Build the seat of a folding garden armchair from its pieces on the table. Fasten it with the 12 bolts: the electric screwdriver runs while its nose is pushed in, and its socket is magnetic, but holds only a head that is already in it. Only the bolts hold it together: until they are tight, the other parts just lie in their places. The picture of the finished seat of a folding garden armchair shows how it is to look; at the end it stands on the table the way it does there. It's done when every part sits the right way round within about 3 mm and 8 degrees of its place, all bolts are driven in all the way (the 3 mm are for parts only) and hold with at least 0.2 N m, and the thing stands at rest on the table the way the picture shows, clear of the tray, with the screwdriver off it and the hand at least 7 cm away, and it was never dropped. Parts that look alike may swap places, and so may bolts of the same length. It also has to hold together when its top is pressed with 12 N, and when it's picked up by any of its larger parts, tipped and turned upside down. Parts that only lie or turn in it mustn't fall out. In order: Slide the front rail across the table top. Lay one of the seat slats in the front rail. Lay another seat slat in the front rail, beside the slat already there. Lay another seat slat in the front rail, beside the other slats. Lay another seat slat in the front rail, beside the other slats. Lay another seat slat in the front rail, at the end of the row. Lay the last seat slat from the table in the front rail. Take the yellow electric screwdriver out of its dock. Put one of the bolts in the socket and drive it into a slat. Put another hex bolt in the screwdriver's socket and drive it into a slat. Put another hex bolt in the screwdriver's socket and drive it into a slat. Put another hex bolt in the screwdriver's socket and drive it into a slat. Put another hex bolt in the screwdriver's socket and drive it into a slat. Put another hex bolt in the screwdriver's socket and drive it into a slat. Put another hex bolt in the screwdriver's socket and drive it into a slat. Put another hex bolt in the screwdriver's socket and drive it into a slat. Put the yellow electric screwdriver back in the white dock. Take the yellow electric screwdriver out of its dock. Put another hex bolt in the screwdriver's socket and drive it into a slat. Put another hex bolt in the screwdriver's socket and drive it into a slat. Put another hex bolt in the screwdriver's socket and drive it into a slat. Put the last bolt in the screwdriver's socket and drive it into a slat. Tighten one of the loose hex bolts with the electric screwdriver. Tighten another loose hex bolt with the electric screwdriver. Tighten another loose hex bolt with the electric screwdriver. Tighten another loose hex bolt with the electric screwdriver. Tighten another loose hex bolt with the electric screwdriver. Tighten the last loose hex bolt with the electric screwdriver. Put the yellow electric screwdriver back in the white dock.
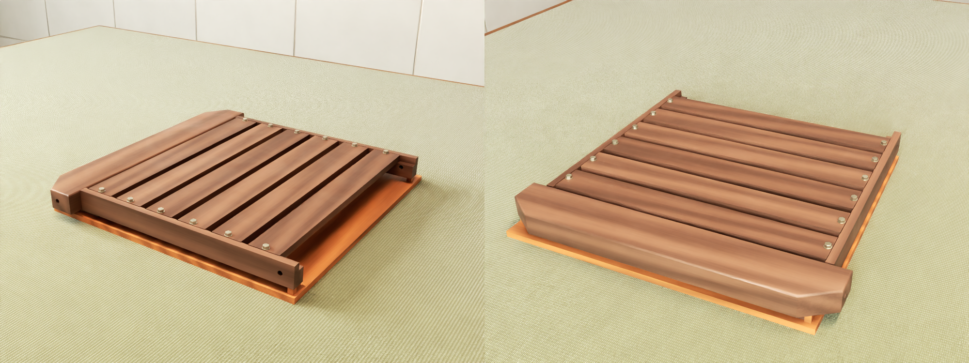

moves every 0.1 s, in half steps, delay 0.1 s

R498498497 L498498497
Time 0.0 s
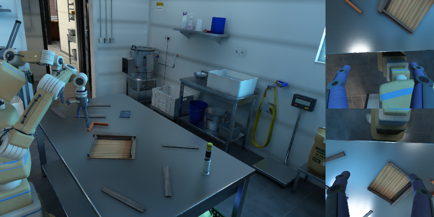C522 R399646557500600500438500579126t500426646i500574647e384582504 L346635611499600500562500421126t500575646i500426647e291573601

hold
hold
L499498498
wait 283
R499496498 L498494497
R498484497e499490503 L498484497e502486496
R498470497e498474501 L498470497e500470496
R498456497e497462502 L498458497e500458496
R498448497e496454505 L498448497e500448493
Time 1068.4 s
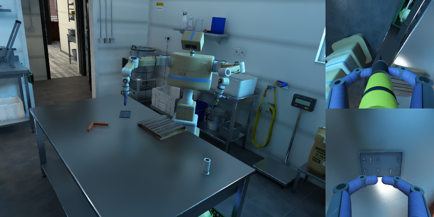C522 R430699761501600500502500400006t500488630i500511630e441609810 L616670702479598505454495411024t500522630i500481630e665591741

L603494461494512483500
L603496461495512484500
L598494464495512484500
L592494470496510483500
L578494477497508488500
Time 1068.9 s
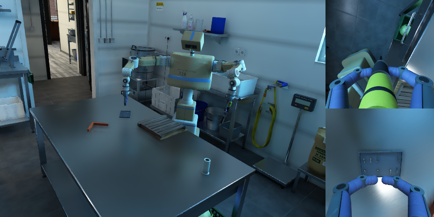C522 R430699761501600500502500400006t500488630i500511630e441609810 L640670692491600502446497416024t500522630i500481630e664589741

L554496485496506490500
L529496493
hold
hold
hold
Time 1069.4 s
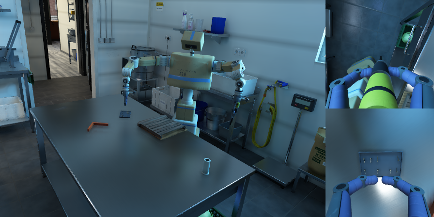C522 R430699761501600500502500400006t500488630i500511630e441609810 L655670687500600500441500419024t500522630i500481630e662589741

hold
hold
hold
hold
hold
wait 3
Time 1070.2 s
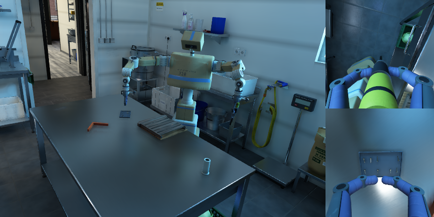C522 R430699761501600500502500400006t500488630i500511630e441609810 L654670687500600500441500419024t500522630i500481630e662589741

hold
hold
hold
hold
hold
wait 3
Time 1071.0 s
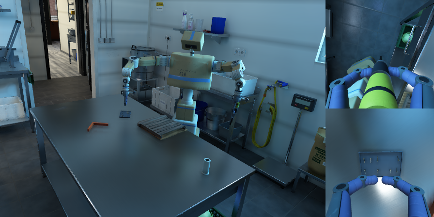C522 R430699761501600500502500400006t500488630i500511630e441609810 L654670687500600500441500419024t500522630i500481630e662589741

hold
hold
hold
hold
hold
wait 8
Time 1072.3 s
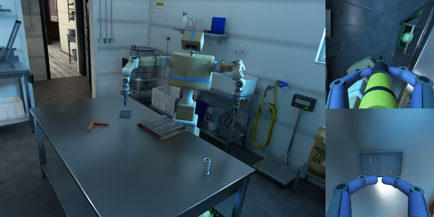C522 R430699761501600500502500400006t500488630i500511630e441609810 L654670687500600500441500419024t500522630i500481630e662589741

hold
B500501496
B500502488
B501503480
B501504472
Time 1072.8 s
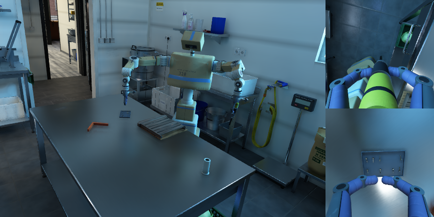C522 R429699765501600500500500400006t500488630i500511630e441609812 L652670685500600500439500420024t500522630i500481630e661589739

B501505463
B501506454
B501507448
B502508441
B502509434
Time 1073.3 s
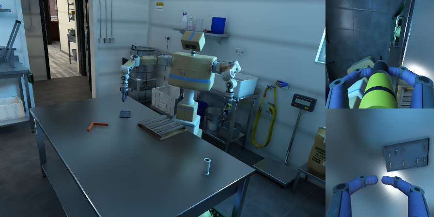C522 R424699787501600500484500401006t500488630i500511630e442609830 L631670674500600500428500431024t500522630i500481630e650589727

R501498502 B502510430
B502510425
B503511420
B503511418
B503511416
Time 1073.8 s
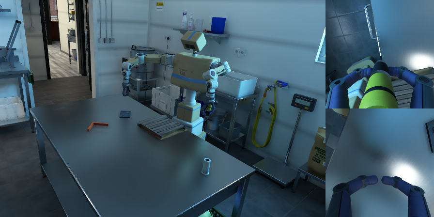C522 R423699827501600500458500409006t500488630i500511630e452609863 L592670663500600500412500453024t500522630i500481630e625589709

B503512414
B503512413
B502512416
B502511416
B503511419
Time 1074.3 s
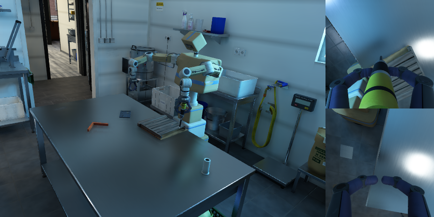C522 R433699868501600499435500424006t500488630i500511630e473609897 L550670662500600500402500479024t500522630i500481630e591589697

B503511422
B502510427
B502509430
B502509436
B502508441
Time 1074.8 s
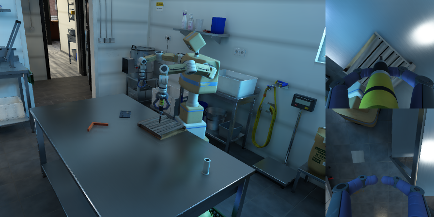C522 R454699903500600499416500445006t500488630i500511630e501609921 L510670674500600500400500507024t500522630i500481630e559589696

B501507450
B501506457
B501505466
B501504473
B500503481
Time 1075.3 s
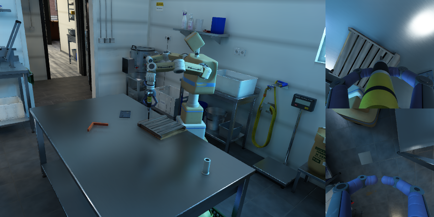C522 R473699924500600499408500462006t500488630i500511630e521609931 L485670688500600500403500525024t500522630i500481630e539589700

B500501490
hold
hold
hold
hold
hold
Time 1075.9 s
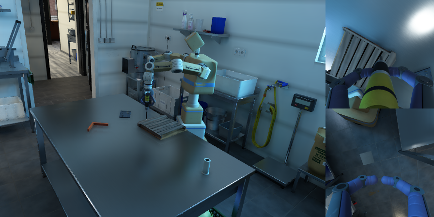C522 R476699926500600499407500464006t500488630i500511630e525609933 L482670690500600500404500528024t500522630i500481630e535589701

hold
hold
hold
hold
hold
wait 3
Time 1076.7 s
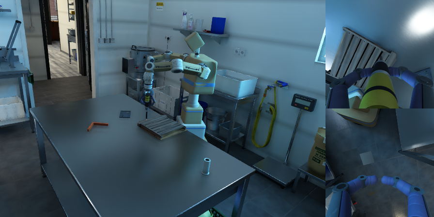C522 R476699926500600499407500464006t500488630i500511630e525609933 L482670690500600500404500528024t500522630i500481630e535589701

Li500529480
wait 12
L504498500498502501500
L508506497494508502500
L510514494487516501500
L510518494484518501500
